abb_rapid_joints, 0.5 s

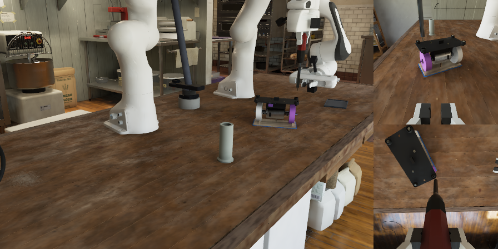R joints 23 12 26 107 -6 62 52, 476 82 315, 0 1 -100, 2 100 1, 27. L joints -18 23 3 143 73 83 14, 441 266 120, 0 -98 -17, -100 0 0, 11. Camera 974 -1153 396, -62 72 -30, 76 65 0
T_ROB_R: MoveAbsJ [22.6,12.1,25.8,106.8,-5.8,62.4,51.7], vmax, fine, tool0;
T_ROB_R: g_MoveTo 27.0;
T_ROB_L: MoveAbsJ [-18.3,22.8,3.5,143.2,72.7,82.6,14.0], vmax, fine, tool0;
T_ROB_L: g_MoveTo 11.0;

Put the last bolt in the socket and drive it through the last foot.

T_ROB_R: MoveAbsJ [22.3,12.5,25.5,109.2,-6.2,59.8,50.5], vmax, fine, tool0;
T_ROB_R: g_MoveTo 0.0;
T_ROB_L: MoveAbsJ [-18.4,22.8,3.4,143.2,72.7,82.6,14.0], vmax, fine, tool0;
